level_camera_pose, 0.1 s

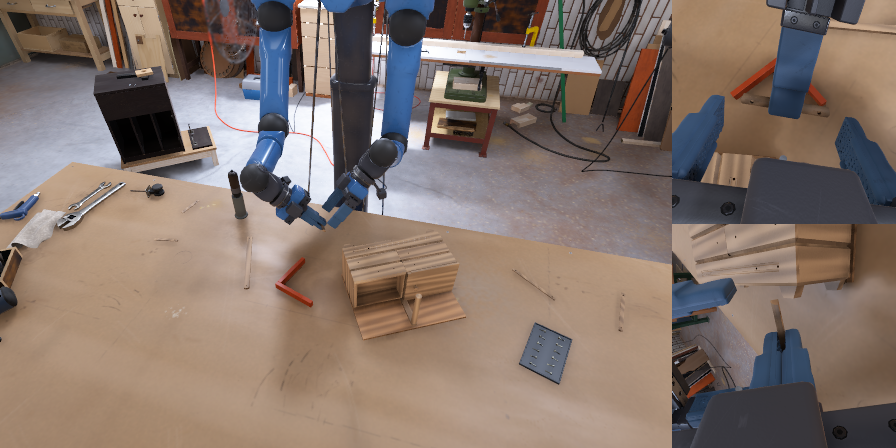R -53 753 851, 74 67 -4, -65 71 -28, 5. L -23 731 861, -64 71 -30, -17 25 95, 94. Base. Camera 948, -1 67 75, 100 1 0
R487688463574567496435571472005 L494683465436571470483525595094 B500500500

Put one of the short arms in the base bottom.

R487688463574567496435571471006
